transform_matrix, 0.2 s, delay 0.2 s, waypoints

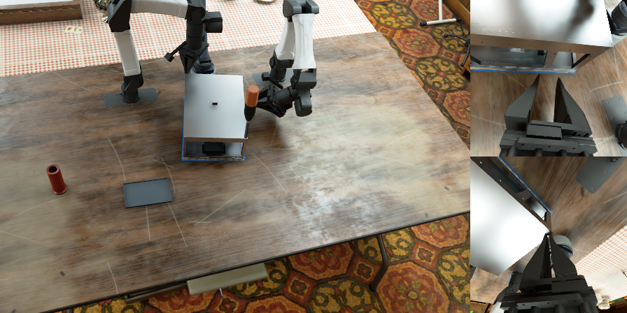R 104 -93 897, 0 0 -100, -72 -69 0, 5. L 240 128 833, -28 -68 -68, -92 38 0, 32. Camera 1401 -410 2071, -58 25 -78, 29 95 9
right matrix: 0.693 -0.721 -0.005 0.104 -0.721 -0.693 -0.001 -0.093 -0.003 0.004 -1.000 0.897; gripper: 0.005
left matrix: -0.260 -0.924 -0.280 0.240 -0.625 0.382 -0.681 0.128 0.736 -0.002 -0.677 0.833; gripper: 0.032

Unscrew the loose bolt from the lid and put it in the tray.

right matrix: 0.838 -0.545 -0.004 0.105 -0.545 -0.838 -0.004 -0.093 -0.001 0.006 -1.000 0.897; gripper: 0.002
left matrix: -0.262 -0.925 -0.276 0.240 -0.623 0.380 -0.683 0.127 0.737 -0.007 -0.676 0.833
